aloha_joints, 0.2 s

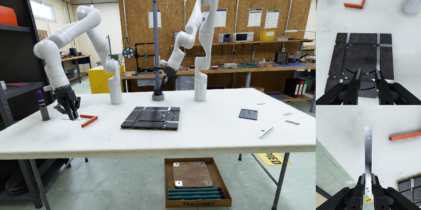R joints 0 44 23 79 -28 65 93, 600 -397 125, 0 18 -98, -88 46 9, 13. L joints 4 21 -31 122 -28 27 87, 349 30 172, 1 -46 -89, -99 9 -5, 30. Camera 1373 41 430, -94 -3 -33, -2 100 -4
[0.074, 0.359, -0.538, 2.131, -0.487, 0.479, 1.523, 0.35, -0.005, 0.770, 0.400, 1.382, -0.494, 1.141, 1.622, 0.15]

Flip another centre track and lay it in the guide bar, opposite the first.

[-0.180, 0.406, -0.710, 2.154, -0.632, 0.478, 1.743, 0.35, -0.032, 0.746, 0.368, 1.398, -0.521, 1.167, 1.657, 0.10]
